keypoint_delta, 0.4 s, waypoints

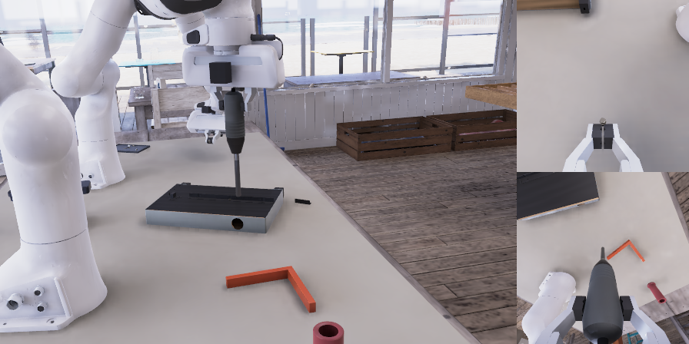R -52 154 895, 0 100 0, 89 0 -45, 38. L -181 403 1623, -22 72 -66, -95 -1 31, 2. Camera 486, -1 31 95, 100 4 0

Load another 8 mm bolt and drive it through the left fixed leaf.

R439493648533500484466500518 L536515369485442458493442456
